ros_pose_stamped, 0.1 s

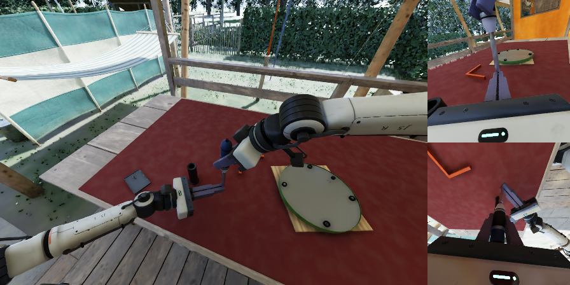R 437 11 246, 27 50 -82, -88 48 0, 31. L 426 9 96, 41 -89 -20, -91 -41 0, 3. Base. Camera 152 8 595, 72 7 -69, 9 -100 0
right_pose: {position: {x: 0.4367, y: 0.0107, z: 0.2463}, orientation: {x: -0.485, y: 0.822, z: 0.152, w: 0.255}}
right_gripper: {position: 0.0308}
left_pose: {position: {x: 0.4259, y: 0.0088, z: 0.0960}, orientation: {x: 0.650, y: -0.419, z: 0.534, w: 0.342}}
left_gripper: {position: 0.0027}
base: {forward: 0.0000, left: 0.0000, turn_left: 0.000}

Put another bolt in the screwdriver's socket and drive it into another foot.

right_pose: {position: {x: 0.4363, y: 0.0102, z: 0.2478}, orientation: {x: -0.485, y: 0.823, z: 0.153, w: 0.253}}
right_gripper: {position: 0.0000}
left_pose: {position: {x: 0.4260, y: 0.0090, z: 0.0954}, orientation: {x: 0.651, y: -0.418, z: 0.534, w: 0.341}}
left_gripper: {position: 0.0147}
